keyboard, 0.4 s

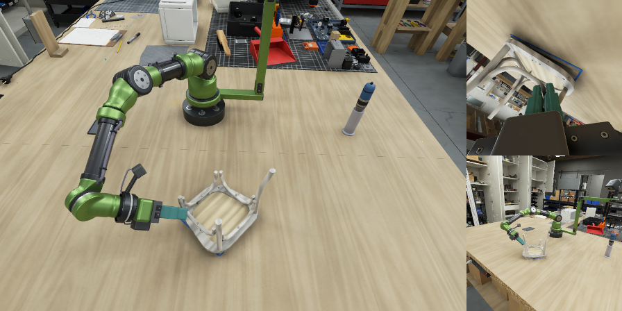R -115 585 333, 80 56 22, -59 65 48, 8. Camera 656, 3 73 68, 100 -3 0

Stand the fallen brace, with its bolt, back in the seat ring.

> f7 s1 x8
